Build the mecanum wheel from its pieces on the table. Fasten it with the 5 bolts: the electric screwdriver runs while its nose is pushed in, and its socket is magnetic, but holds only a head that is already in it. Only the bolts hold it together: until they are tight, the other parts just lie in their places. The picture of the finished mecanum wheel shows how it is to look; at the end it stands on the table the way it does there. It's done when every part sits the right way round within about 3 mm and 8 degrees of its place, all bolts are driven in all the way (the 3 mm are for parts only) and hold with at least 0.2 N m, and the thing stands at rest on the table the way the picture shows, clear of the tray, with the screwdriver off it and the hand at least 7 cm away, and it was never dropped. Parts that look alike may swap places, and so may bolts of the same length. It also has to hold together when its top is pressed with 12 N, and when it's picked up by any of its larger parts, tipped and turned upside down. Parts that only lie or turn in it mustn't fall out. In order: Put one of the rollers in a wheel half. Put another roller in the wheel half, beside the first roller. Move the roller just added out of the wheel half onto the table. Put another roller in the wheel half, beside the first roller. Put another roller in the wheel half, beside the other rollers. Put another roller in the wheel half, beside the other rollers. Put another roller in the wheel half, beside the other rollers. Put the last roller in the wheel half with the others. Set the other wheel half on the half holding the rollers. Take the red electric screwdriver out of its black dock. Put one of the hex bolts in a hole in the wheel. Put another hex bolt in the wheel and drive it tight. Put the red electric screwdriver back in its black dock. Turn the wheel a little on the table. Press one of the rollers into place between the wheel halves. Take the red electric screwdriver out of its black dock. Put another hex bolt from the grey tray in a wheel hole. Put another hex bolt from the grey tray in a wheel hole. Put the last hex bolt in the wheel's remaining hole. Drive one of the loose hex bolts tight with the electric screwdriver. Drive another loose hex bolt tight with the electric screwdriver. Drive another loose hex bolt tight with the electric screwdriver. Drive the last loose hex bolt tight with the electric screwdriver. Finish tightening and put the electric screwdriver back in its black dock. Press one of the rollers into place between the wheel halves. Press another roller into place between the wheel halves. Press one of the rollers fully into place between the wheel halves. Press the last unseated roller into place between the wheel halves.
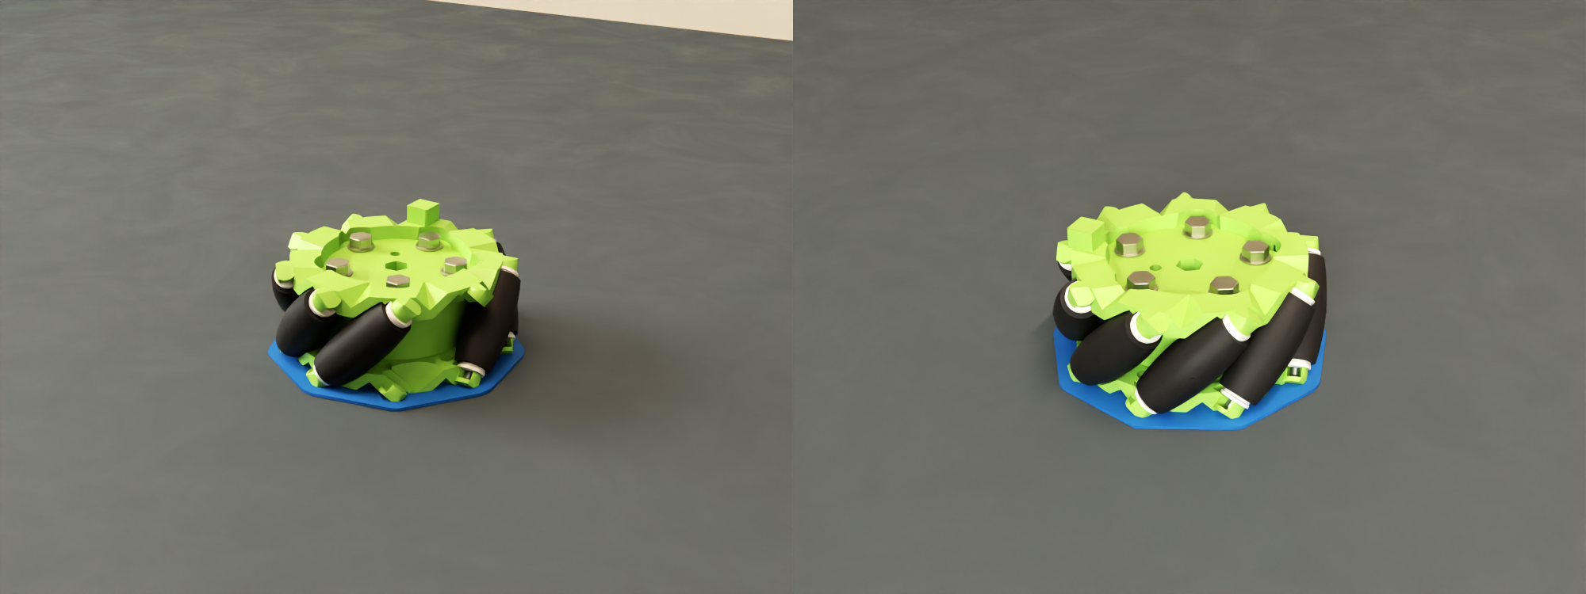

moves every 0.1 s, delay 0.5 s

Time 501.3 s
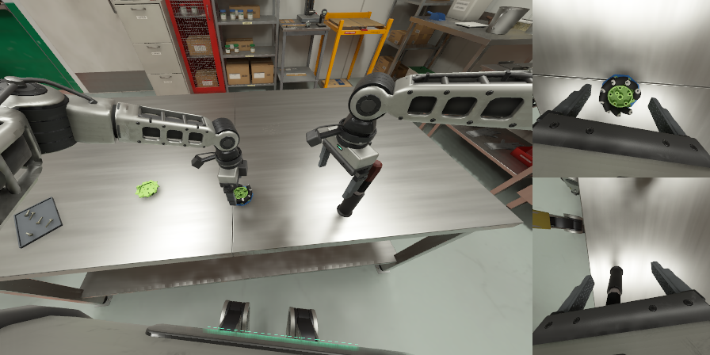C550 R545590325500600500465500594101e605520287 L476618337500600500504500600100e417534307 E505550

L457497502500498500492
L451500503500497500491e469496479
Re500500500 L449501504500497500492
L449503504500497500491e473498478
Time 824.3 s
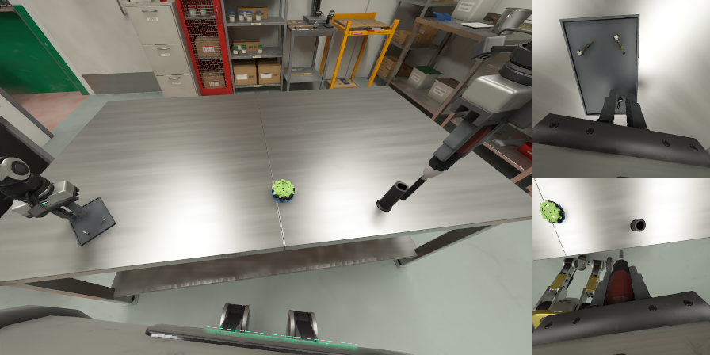C550 R585556312500600500598500522030e627517255 L351630318500600500416500446018e376535263 E505550

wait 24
L500502500500500500482
hold
L501501500
hold
hold
hold
hold
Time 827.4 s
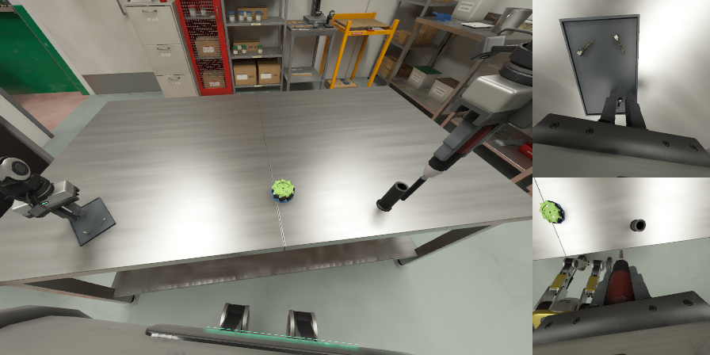C550 R585556312500600500597500522030e626517255 L351630318500600500416500446008e376535263 E505550

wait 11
L500500500
L500497500
L500492500500501500500
L501484500499502500500
L505478500499504499500
L514478500497510498500
L525483501494518498500
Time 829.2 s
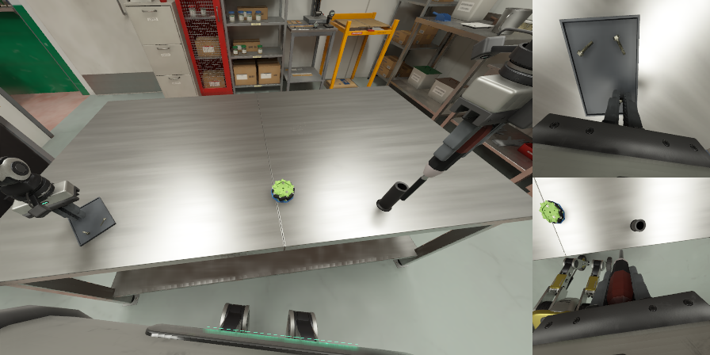C550 R585556312500600500597500522030e627517255 L351630318500600500416500446008e376535263 E505550

L536490502491527498500
L542496501489533498500
L545498500488535498500
L546498500488536500500
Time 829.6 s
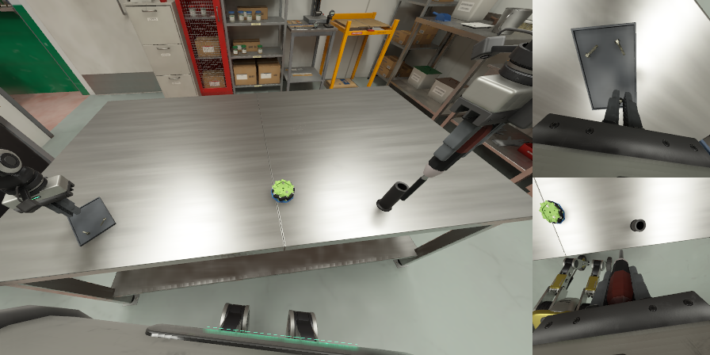C550 R585556312500600500598500522030e627517255 L354622318501600498412500453008e375532259 E505550

L546499500488537502500e509498524
L546499500488537503500
L545498501489537505500
L543498501490537506500e517498531
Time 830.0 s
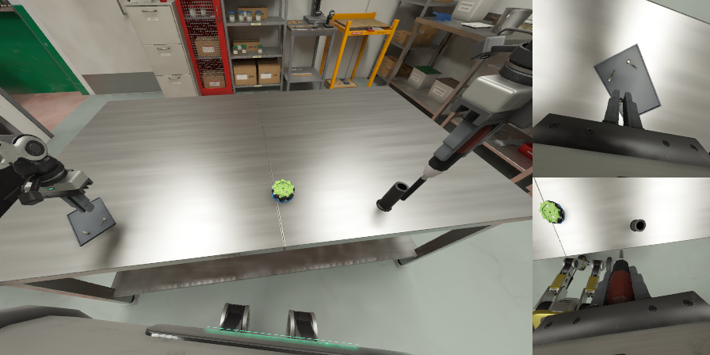C550 R585556312500600500598500522030e627517255 L368619318500599485400499490008e375532261 E505550

L542498502491536508500
L542497503492536509500
L543498504493537510500
L543498506494537510500e533499536
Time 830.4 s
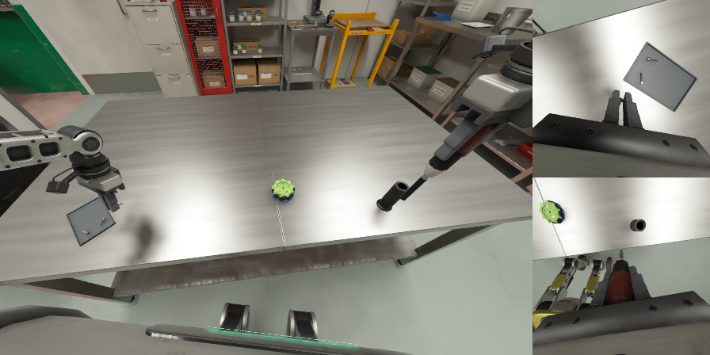C550 R585555312500600500597500522030e626517255 L388618318484595472410498544008e379531271 E505550

L543498507496536511500
L544496508498536512500
L546497508500537512500
L548497509502537511500e548502527
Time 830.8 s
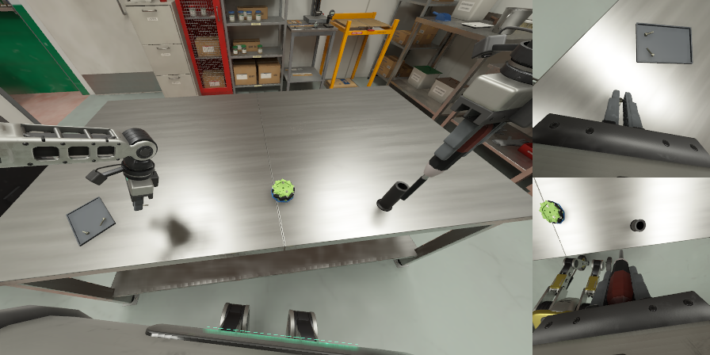C550 R585555312500600500597500522030e626517255 L406616320458587476447498585008e388531285 E505550

L548497510503537511500
L548498510505537511500
L549498509506537510500
L550496510508537509500e548501511
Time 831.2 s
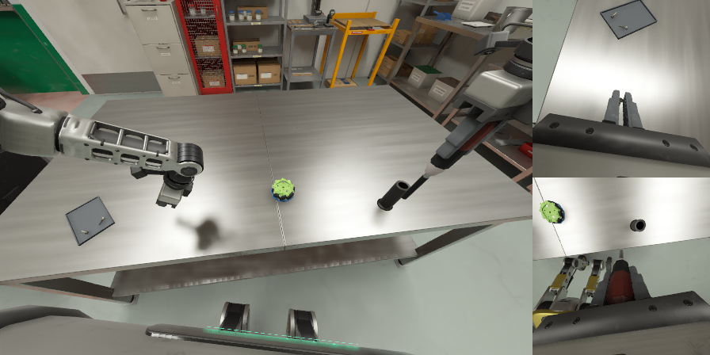C550 R585554312500600500597500522030e626516255 L428614323435576506507498600008e408530303 E505550

L552495510509537508500
L554495509510537506500
L554495508510537505500
L555496507511537504500e529504500
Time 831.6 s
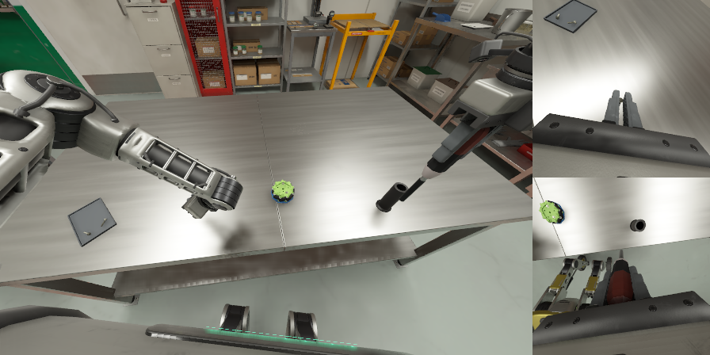C550 R585557312500600500598500522030e627517255 L446615327436565542553498585008e423533310 E505550

L556496507512537502500e512513499
L557497505512537500500e497518499
L558496504512537498500e489518498
L557497503512537497500e486515498
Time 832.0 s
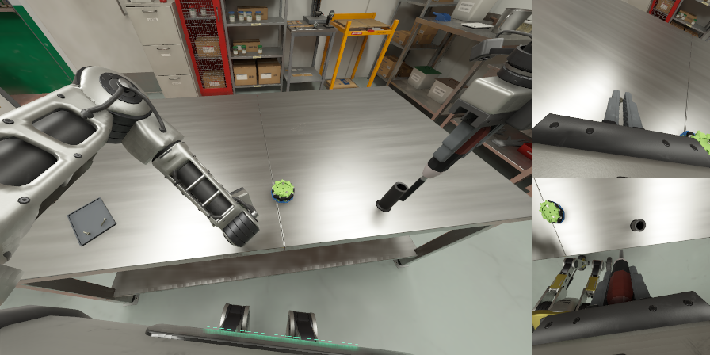C550 R585556312500600500598500522030e627517255 L469613331464550579590497543008e443534313 E505550

L555498502511537495500e486512498
L549500500510534495500e486512498
L538502499508528495500e485514497
L528504498505520496500e487514497
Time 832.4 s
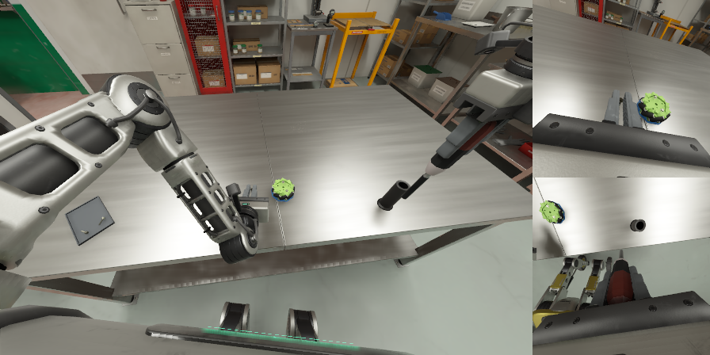C550 R585554312500600500597500522030e626516255 L493610334511534593599497490008e450536313 E505550

L515505499503511498500e490512497
L506504501501505499500
hold
hold
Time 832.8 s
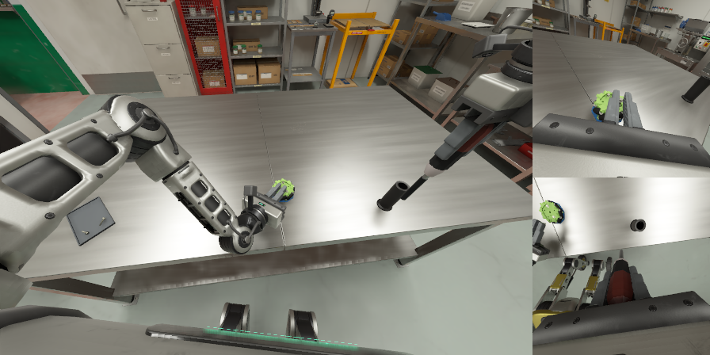C550 R585555312500600500598500522030e626517255 L516610334558518580581497442008e445543312 E505550

hold
L500500500
hold
hold
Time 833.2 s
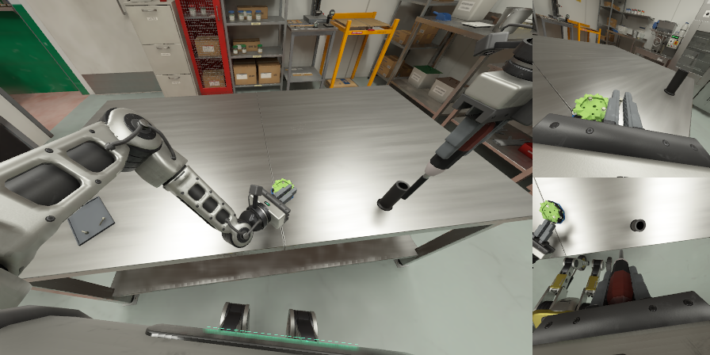C550 R585555312500600500597500522030e626517255 L522611334570513570571497430008e442547311 E505550

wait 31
L500501503e496502499
L499501508
L498501515e490503498
L498501522e486505497
L497504523e486508496
L498507518e489511495
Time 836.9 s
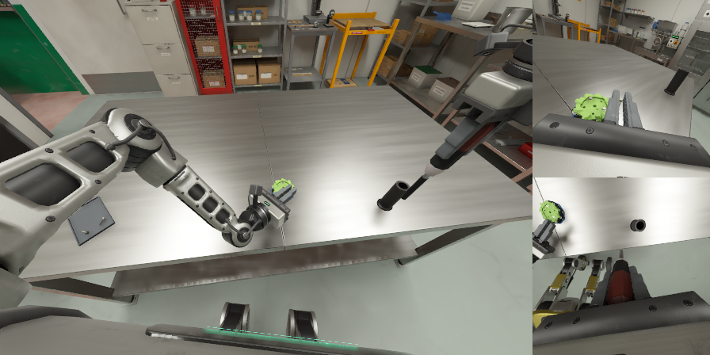C550 R585555312500600500598500522030e626517255 L522611334570513570571497430008e442547311 E505550

L499508510e492513495
L499507504
L500505500e497508497
hold
